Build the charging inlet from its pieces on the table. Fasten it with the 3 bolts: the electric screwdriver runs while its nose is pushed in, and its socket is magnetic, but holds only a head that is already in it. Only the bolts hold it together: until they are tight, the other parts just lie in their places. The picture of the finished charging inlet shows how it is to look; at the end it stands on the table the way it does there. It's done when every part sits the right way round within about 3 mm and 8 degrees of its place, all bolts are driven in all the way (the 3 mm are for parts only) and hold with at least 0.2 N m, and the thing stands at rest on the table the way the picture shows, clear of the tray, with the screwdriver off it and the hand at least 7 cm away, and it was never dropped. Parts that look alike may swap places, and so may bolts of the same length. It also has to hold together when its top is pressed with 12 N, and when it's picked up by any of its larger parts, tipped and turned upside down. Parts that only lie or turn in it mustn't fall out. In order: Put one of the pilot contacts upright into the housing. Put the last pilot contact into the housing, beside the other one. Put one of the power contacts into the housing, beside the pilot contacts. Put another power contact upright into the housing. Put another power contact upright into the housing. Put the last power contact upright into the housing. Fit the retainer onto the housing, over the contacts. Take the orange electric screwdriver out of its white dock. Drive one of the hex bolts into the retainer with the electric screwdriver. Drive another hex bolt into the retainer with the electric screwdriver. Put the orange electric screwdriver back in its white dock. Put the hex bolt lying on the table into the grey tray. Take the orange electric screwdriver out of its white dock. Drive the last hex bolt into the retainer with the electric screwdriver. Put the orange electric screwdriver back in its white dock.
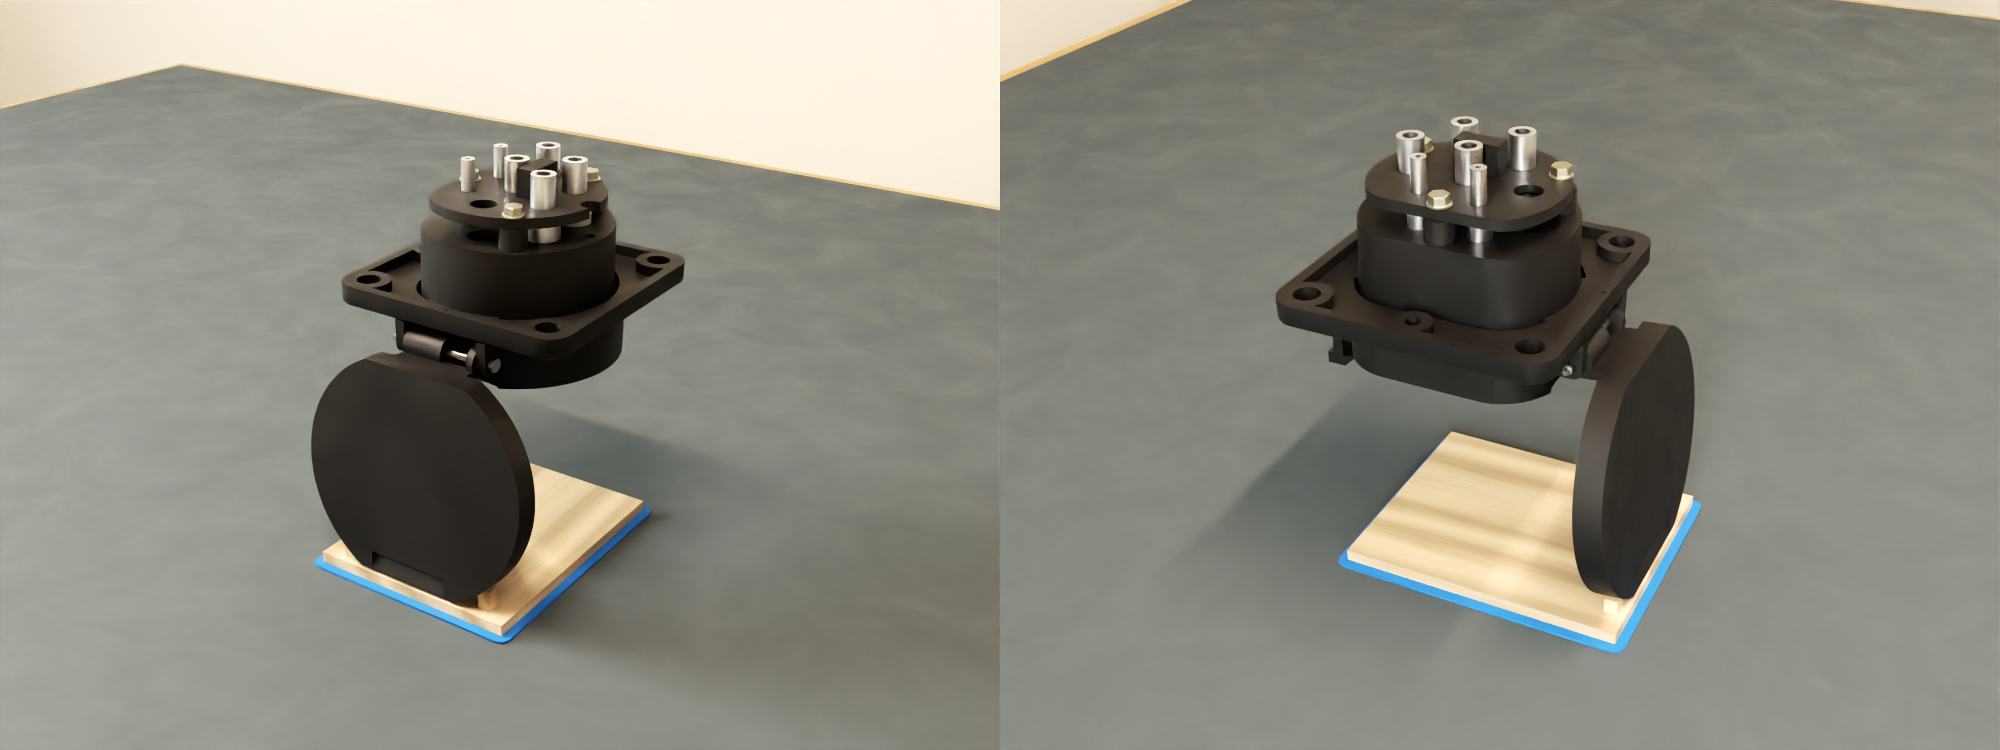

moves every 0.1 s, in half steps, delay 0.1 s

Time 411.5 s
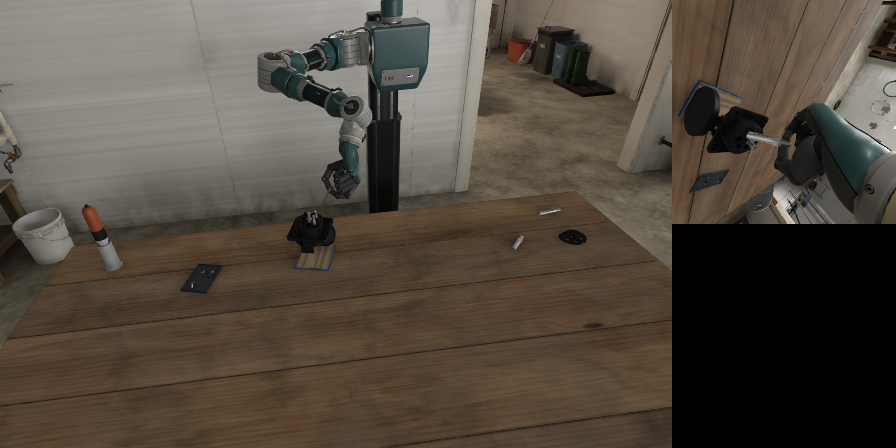C534 R484634486422556471560551438000t517536606i519556607m507545563r489543556l478542551e449574568

R462500454498498504500
R463500450498498504500
R464500454496498502500
R475512469
R485526486
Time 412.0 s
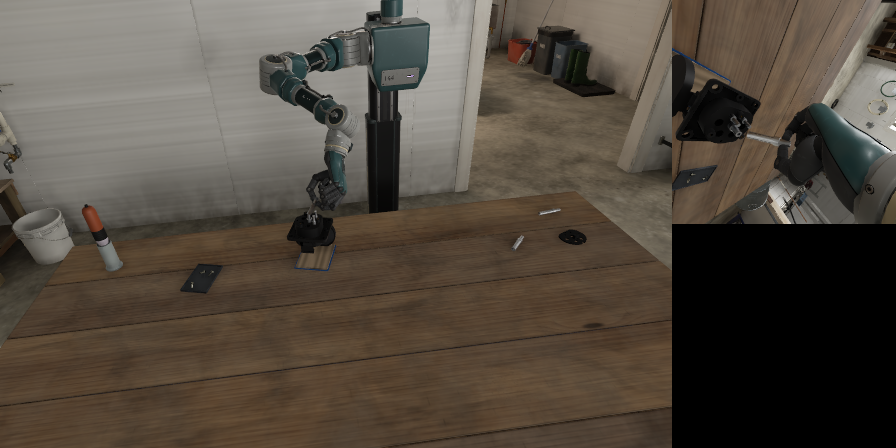C534 R474635473422554469559550437000t518536606i519556607m507545563r489543556l478542551e451576567

R496532498
R500526502
R502518504
R502510504
R504506500498498500500
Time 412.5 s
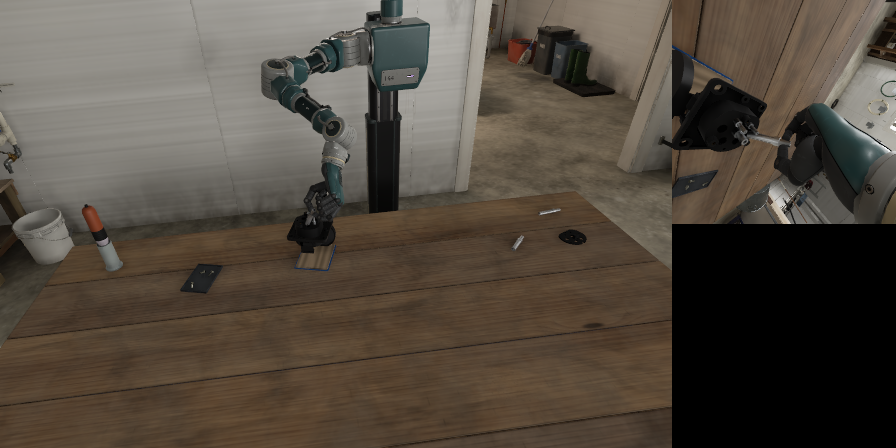C534 R473642473422553468560550437000t518536606i519556607m507545563r489543556l478542551e451579566

R504504500494498497500
R504502500491500493500
R502498502489500489500
R500496504487500487500e482500514
R497494508483500484500
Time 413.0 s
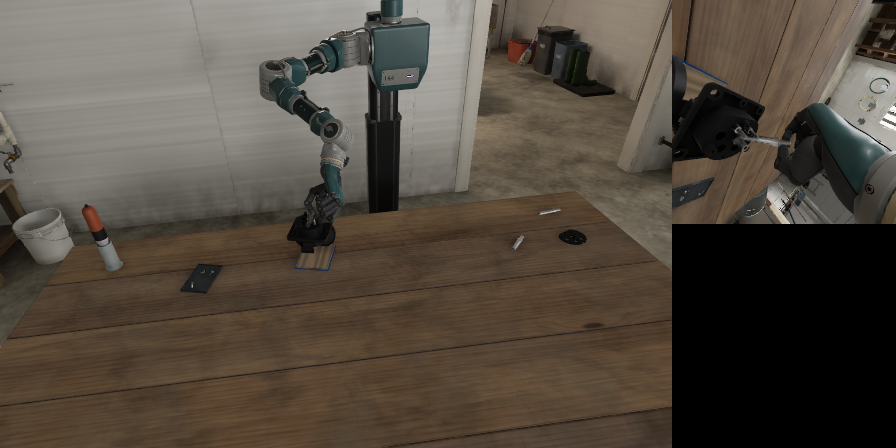C534 R474642472426556464563541434000t517536606i519556607m507545563r489543556l478542551e448580569

R493494509481500484500
R493496513480500482500
R493494511478500480500
R493494511478500480500
R493494511480500482500
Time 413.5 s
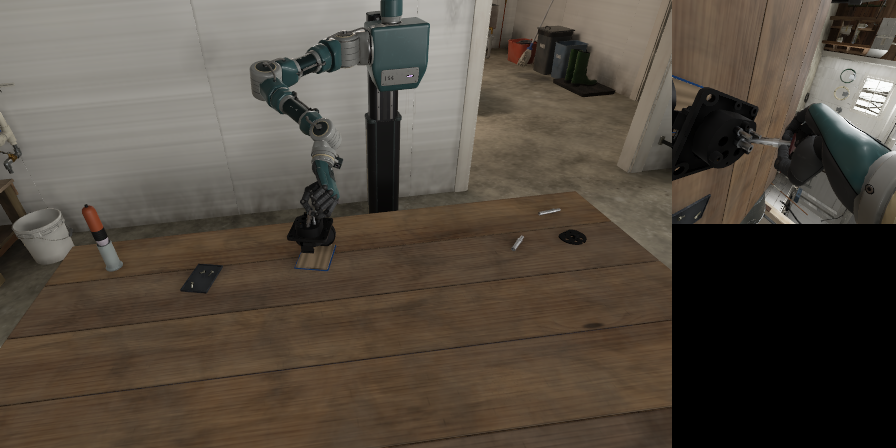C534 R472641474436560453568517429000t517536606i519556607m507545563r489543556l478542551e440582577

R493496511481500484500
R495498510485500486500
R497498508489500491500
R499500506493500493500
R499500506494500495500
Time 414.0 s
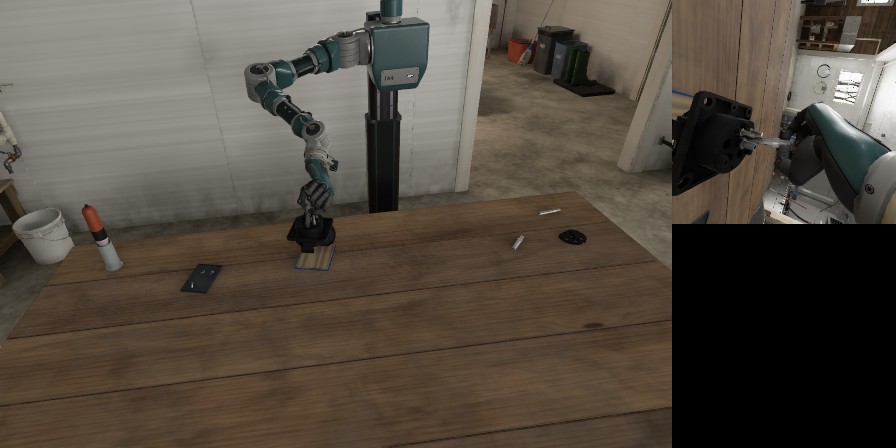C534 R470641476443561446569500427000t517536606i519556607m507545563r489543556l478542551e435585583

R500500504496500498500
hold
hold
hold
hold
R502498504498500498500
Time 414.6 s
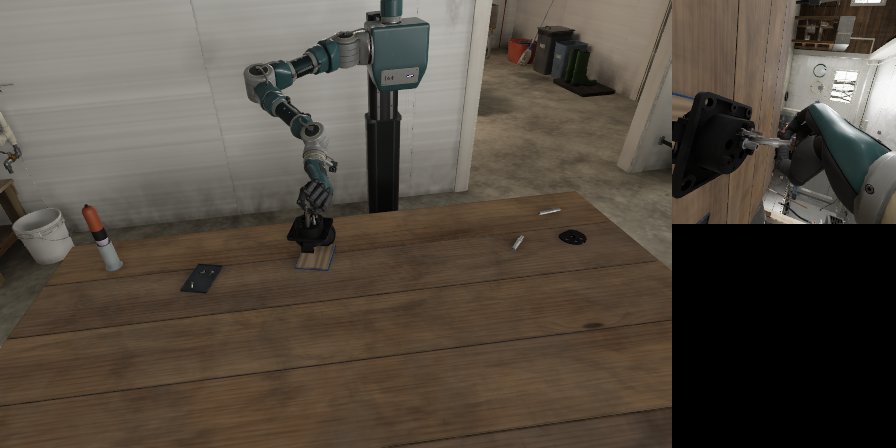C534 R470642476443561445569499427000t517536606i519556607m507545563r489543556l478542551e435585584

R500500504496500498500
R497500506494500495500
R497502508493500493500
R497502510493500491500
R497502510493500491500
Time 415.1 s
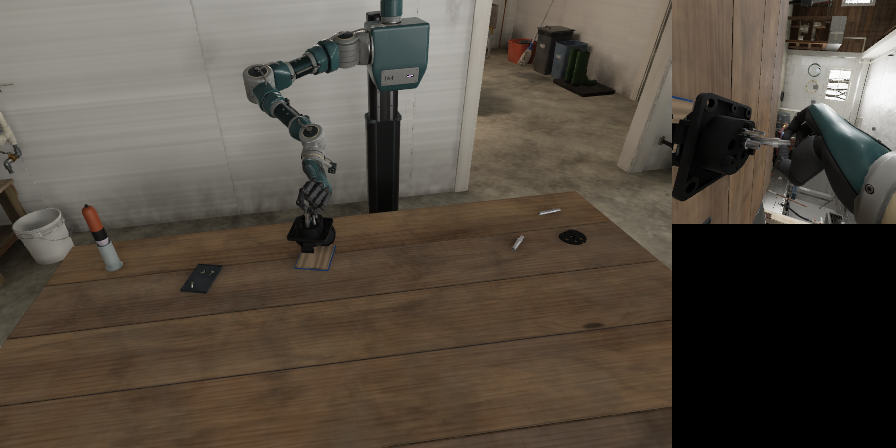C534 R469642477447561442569492428000t517536606i519556607m507545563r489543556l478542551e433587587

R499502508493500493500
R499506506494500497500
R500508504
R500510504
R502508504502500500500
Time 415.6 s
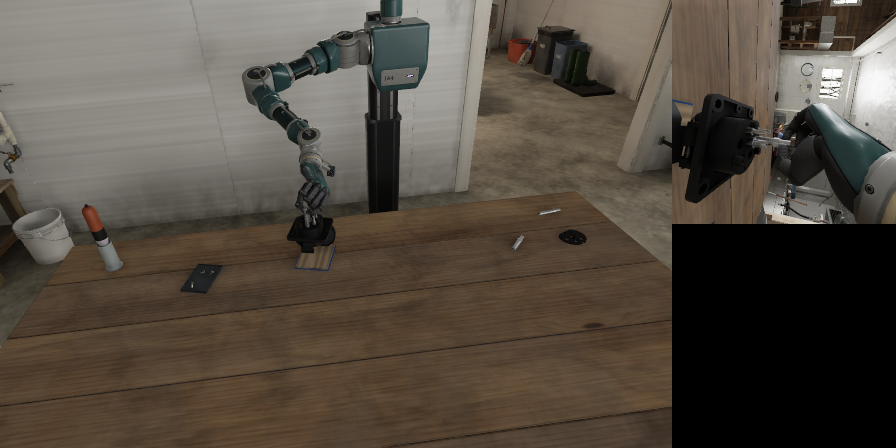C534 R469644478448561440568487428000t517536606i519556607m507545563r489543556l478542551e432589588

R502508504504500500500
R502508502506500501500
R502508500510500497500
R502508500513498493500
R500508502515498493500
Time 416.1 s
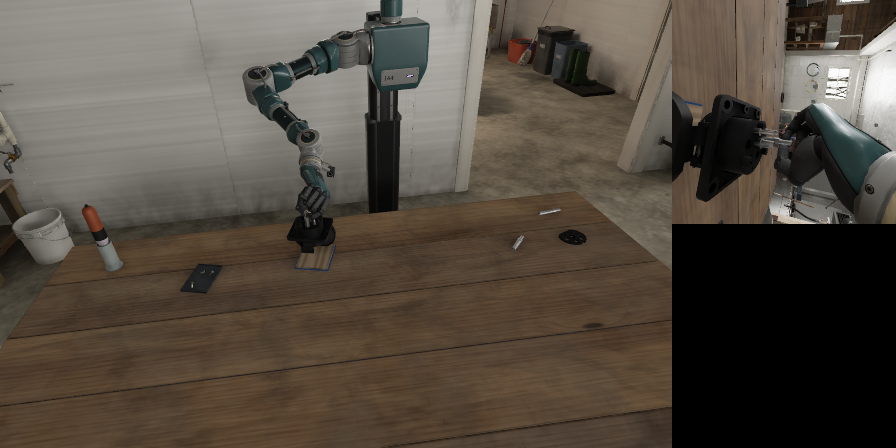C534 R469647478450566444569491428000t518536606i519556607m507545563r489543556l478542551e433588587

R502508502515498493500
R502508502515500493500
R502508502515500493500
R500508502515500491500e505480486
R502508502515500491500
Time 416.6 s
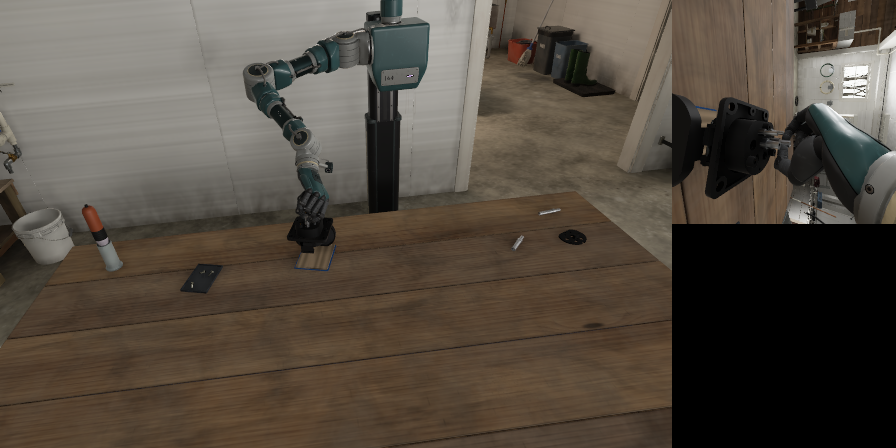C534 R469651478455576454569496427000t518535606i519556607m507545563r489543556l478542551e434584584

R502506502513500493500
R502506504511500495500
R502504504508498497500
R502502502
R502500502502500498500i501494496
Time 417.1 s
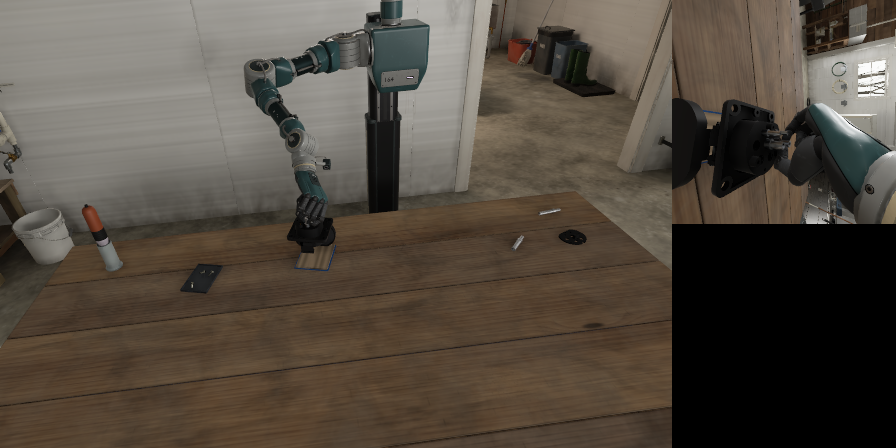C534 R469652478459582460569500428000t518535606i519556607m507545563r489543556l478542551e435582582

hold
hold
Ri501494497
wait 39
Rt500506497
hold
hold
hold
hold
hold
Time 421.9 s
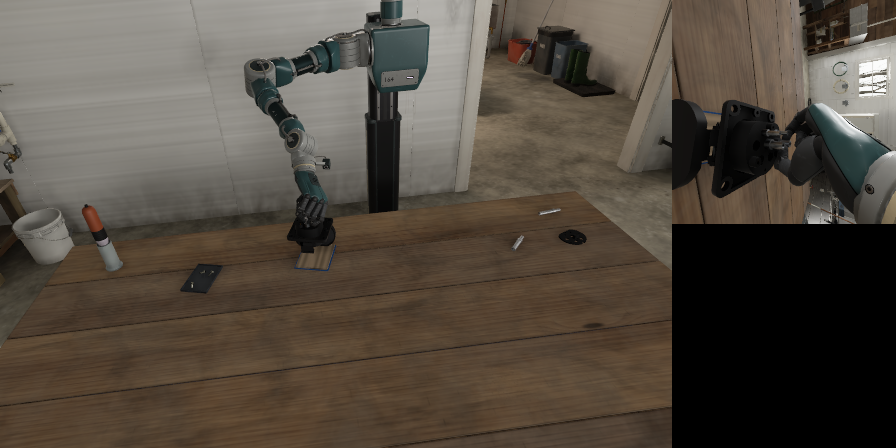C534 R469652478459582460569499427000t518536606i519556607m507545563r489543556l478542551e435582582

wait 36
Rt500503499i500497499
Rt500501500i500499500
Rt500499500i500501500
Rt500498500i500502500
Rt500497501i500502500
Rt500497500i499503500
hold
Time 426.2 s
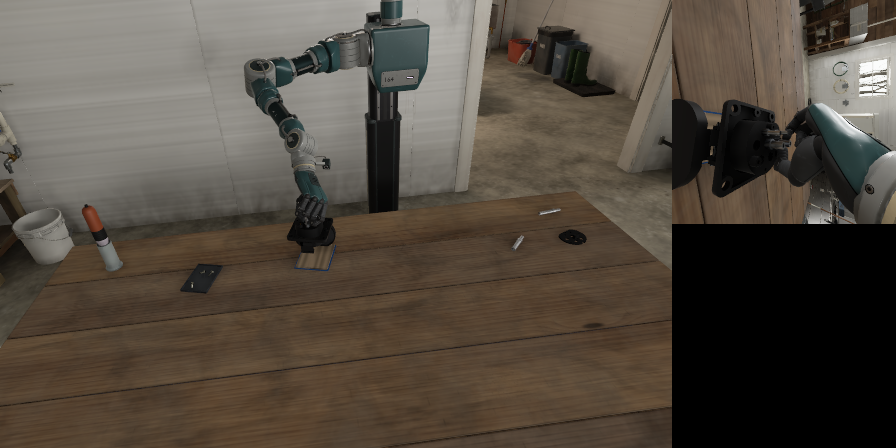C534 R469652479459582461569500427004t517533607i519558608m507545563r489543556l478542551e435582582

Rt500500499i499503499m500500501r500500501l500500501
R502496502i500502500m500499505r500498504
R502492502m500498507r500499503l501498505
R502484502m500499507r500498506l501499504
R504474502m500500506
